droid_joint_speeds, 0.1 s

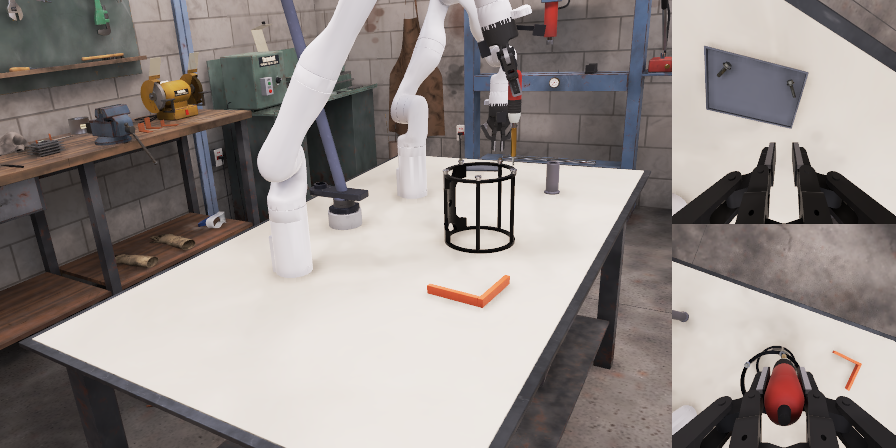R joints 18 30 -50 61 33 86 140, 489 24 404, 27 9 -96, 34 -94 1, 31. L joints -76 33 -10 105 3 48 -52, 222 700 99, 2 -12 -99, 89 45 -4, 18. Camera 917 -1345 588, -54 77 -34, 83 55 -8

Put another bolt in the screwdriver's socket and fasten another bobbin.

[0.00, 0.00, 0.00, 0.00, 0.00, 0.00, 0.00, 0.98, 0.20, 0.19, 0.40, -0.11, -0.10, -0.31, -0.71, 0.79]
